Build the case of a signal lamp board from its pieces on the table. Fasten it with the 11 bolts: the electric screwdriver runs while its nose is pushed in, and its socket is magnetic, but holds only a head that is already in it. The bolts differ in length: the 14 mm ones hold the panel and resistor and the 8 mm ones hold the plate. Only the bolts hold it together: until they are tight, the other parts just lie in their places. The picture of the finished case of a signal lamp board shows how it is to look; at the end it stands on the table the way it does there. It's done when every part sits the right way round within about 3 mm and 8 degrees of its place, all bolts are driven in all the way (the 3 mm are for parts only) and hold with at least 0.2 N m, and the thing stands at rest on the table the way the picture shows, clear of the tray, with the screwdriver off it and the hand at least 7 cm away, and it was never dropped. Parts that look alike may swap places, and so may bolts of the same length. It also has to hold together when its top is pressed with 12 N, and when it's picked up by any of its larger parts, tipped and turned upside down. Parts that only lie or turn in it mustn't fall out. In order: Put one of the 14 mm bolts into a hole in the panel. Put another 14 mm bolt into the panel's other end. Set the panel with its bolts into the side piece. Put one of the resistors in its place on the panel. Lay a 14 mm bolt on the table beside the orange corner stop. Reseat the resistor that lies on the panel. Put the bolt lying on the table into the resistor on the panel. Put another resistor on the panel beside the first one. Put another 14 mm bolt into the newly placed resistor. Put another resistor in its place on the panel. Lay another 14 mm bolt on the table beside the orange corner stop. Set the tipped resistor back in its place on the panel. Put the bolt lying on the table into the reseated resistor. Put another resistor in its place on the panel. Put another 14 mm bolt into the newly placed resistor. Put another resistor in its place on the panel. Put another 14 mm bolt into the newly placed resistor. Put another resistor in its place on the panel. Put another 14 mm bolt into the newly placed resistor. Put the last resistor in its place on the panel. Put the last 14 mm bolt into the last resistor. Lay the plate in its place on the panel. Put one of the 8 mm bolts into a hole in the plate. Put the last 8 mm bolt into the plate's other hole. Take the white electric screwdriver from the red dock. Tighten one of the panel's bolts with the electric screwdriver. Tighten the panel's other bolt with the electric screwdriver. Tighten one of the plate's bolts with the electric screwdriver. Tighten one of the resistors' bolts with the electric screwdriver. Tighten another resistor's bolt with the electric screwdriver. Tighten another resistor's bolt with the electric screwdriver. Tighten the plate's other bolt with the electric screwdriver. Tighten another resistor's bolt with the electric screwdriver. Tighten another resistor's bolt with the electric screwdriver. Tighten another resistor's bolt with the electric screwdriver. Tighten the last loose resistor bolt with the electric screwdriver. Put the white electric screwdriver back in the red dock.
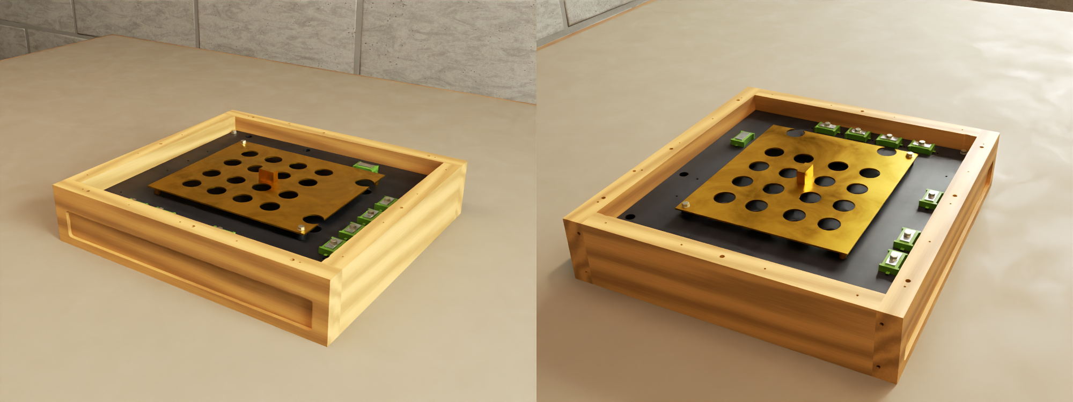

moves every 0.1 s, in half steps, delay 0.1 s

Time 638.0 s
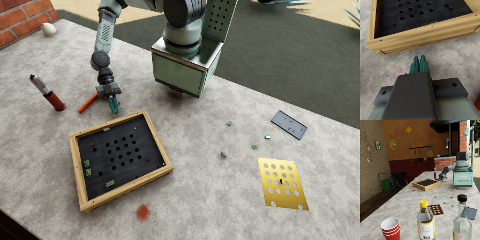C557 R439655355529562427407499463006e437579467

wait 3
R500502500
R500506500
R500508500
R500506500
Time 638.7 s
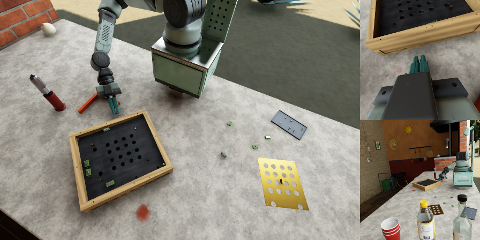C557 R439656355529562427407499463006e437580467

R500506500
R501506499
R501504499
R500504500
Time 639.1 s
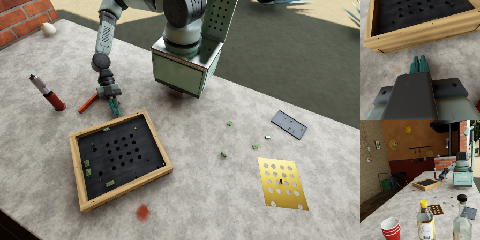C557 R439658355529562427407499463006e437581467

R500504500
R500504500
R500504500
R500504500
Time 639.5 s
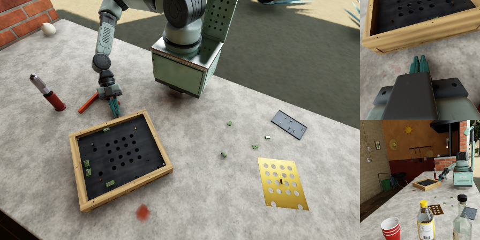C557 R440658355529562427407499463006e437582467

R500504500
R500500500
hold
hold
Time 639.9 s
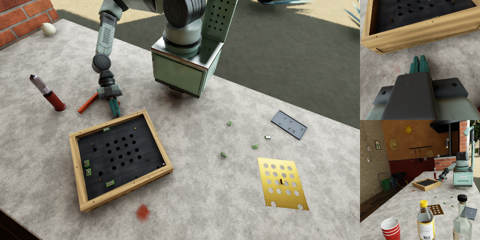C557 R440659355529562427407499463006e437582467

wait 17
R500500500500500500514
R500500500500500500505
hold
hold
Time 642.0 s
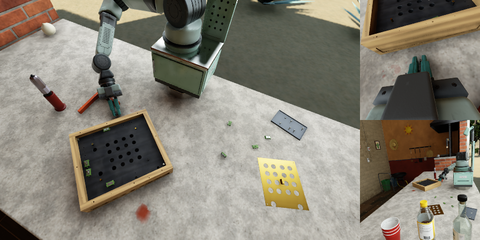C557 R440659355529562427407499463011e437582467

hold
R499492501
R499480501
R500472500510500504500
R500468497521500507500
